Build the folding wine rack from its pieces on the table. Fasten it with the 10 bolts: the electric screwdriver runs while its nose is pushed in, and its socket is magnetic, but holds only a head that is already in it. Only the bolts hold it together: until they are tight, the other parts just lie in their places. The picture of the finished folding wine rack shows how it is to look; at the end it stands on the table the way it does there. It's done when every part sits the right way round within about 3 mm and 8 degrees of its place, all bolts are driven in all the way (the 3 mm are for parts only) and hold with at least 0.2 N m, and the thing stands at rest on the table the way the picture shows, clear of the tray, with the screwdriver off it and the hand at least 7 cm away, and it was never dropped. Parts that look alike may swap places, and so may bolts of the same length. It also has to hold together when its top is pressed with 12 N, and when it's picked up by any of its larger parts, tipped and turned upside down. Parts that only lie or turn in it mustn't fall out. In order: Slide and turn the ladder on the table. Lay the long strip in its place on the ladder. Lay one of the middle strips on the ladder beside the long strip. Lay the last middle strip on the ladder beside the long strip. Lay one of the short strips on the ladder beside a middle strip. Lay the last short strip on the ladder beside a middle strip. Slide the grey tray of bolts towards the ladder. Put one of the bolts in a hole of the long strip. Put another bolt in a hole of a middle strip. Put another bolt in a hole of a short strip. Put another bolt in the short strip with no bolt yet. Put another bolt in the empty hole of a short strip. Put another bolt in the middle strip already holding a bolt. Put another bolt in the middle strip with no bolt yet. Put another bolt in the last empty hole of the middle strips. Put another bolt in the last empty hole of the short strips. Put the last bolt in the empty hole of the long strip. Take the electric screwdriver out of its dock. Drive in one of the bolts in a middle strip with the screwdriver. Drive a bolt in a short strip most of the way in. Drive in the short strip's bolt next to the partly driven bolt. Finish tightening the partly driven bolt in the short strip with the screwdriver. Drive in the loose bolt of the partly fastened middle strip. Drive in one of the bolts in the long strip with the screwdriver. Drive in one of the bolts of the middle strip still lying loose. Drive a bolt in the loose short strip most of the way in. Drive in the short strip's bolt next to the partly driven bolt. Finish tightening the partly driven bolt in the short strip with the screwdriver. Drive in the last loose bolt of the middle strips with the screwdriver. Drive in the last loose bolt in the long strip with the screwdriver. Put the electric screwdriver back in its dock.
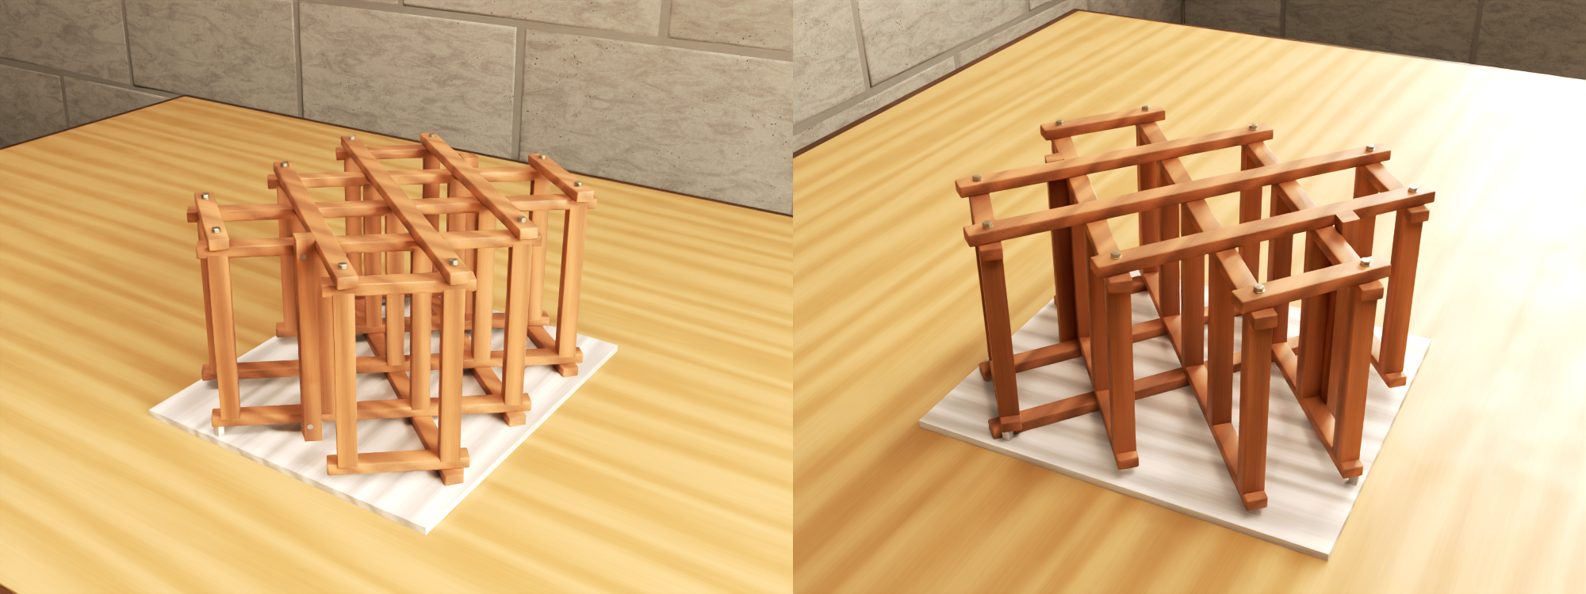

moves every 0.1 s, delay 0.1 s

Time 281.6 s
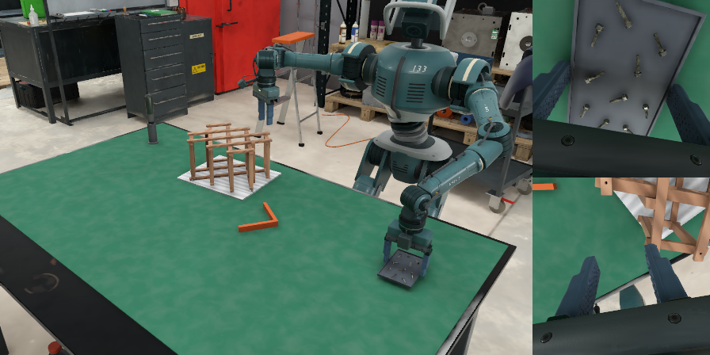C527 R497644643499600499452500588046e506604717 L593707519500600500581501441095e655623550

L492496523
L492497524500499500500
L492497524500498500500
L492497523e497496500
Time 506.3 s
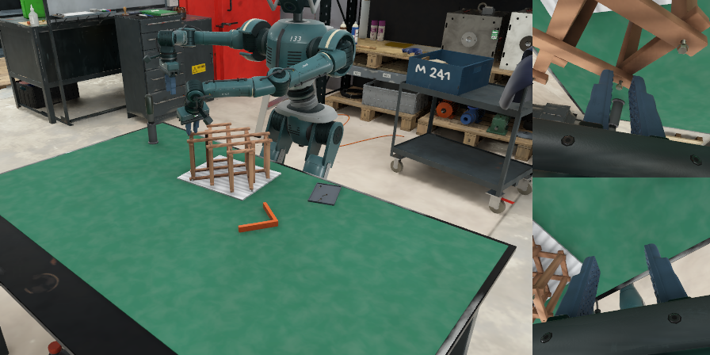C527 R398642728499600499452500588046e408599802 L427665672484587546414511450021e508614667

L500493500
L500495500
L500497500
hold
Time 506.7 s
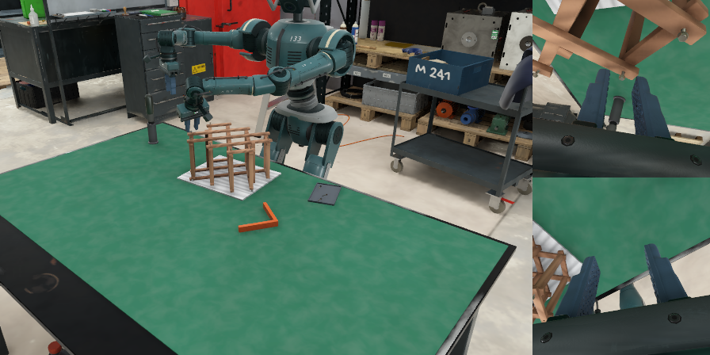C527 R399642728499600499452500588046e408599802 L427663672484587546414511450024e508614666

hold
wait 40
L504499497499501500500e504498494
L511498493497502499500
L522495486494505497500
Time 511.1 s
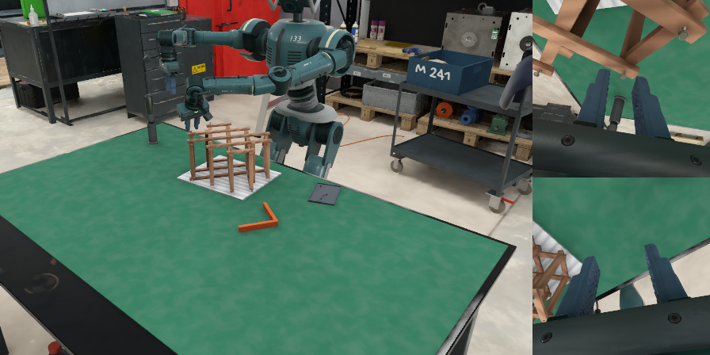C527 R398642728499600499452500588046e408599802 L427662672485588546414511451024e509613665

L533493479491508495500
L540491474489509495500
L544491472488510495500e530494470
L545491472487511495500
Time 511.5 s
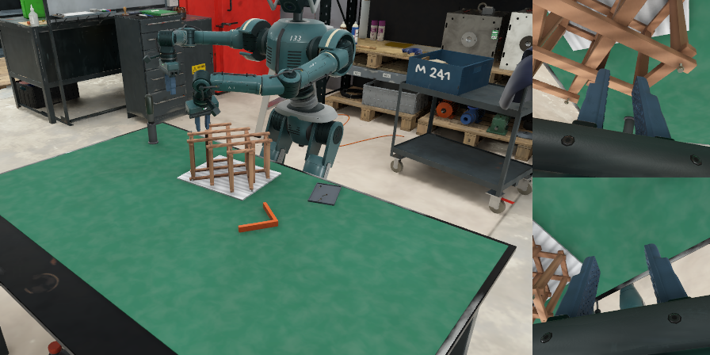C527 R398642728499600499452500588046e408599802 L441659664494593535410510458024e518613655

L545492473487511495500
L546494475487511496500
L548495478487511496500
L549497481487511497500e540492480
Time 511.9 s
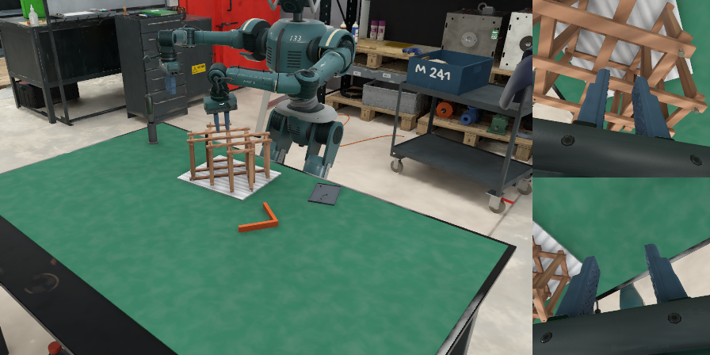C527 R398642728499600499452500588046e408599802 L464656651505599513404508474024e537610641

L550499484486511498500
L550501486486511498500
L549501487487511499500
L548505488487511499500
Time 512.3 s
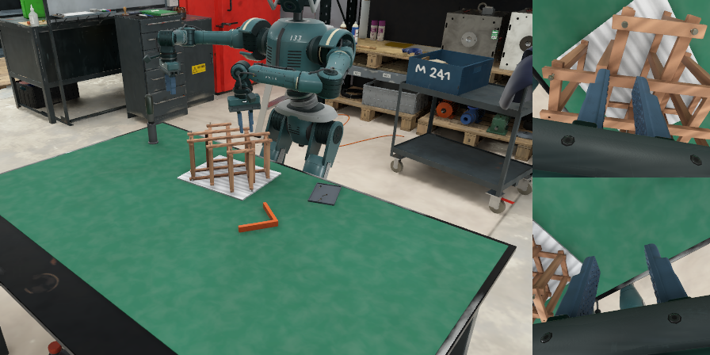C527 R399642728499600499452500588046e408599802 L483655645508599493401507486024e552608635

L545510490486511500500
L542519493486512501500
L539527496487511501500
L537532498487511501500
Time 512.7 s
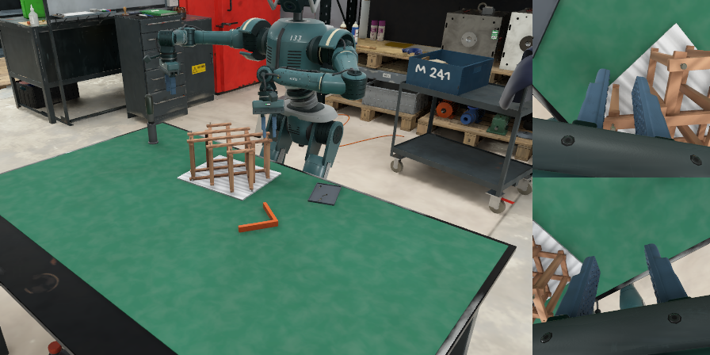C527 R399642728499600499452500588046e408599802 L503660640504596471400505503024e572608633

L535533499486511502500
L534533499487511503500
L534533499487511504500
L534533499487512505500
